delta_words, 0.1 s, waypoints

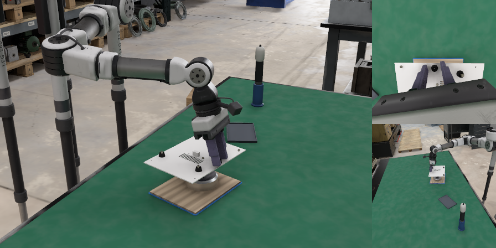R 80 558 1056, 23 97 -12, -47 0 -88, 32. Base. Camera 670, 0 40 92, 100 1 0

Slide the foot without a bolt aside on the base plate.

R left 1 close 4 B500500500
